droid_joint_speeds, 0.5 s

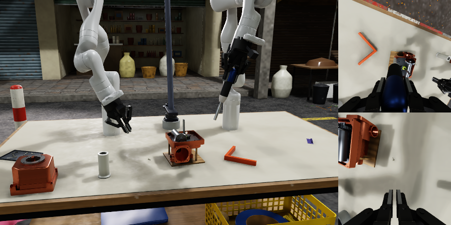R joints -18 24 -9 121 -32 46 54, 397 -256 137, -3 45 -89, 33 -84 -43, 6. L joints 46 24 53 78 -36 89 -10, 504 147 358, 1 -29 -96, 28 -92 28, 32. Camera 1592 -265 513, -96 15 -25, 16 99 0

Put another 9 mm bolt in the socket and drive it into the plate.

[0.84, 0.03, 0.76, 0.01, -0.26, -0.02, -0.94, 0.90, -0.44, 0.22, -0.07, -0.47, 0.22, 0.23, 0.75, 0.99]
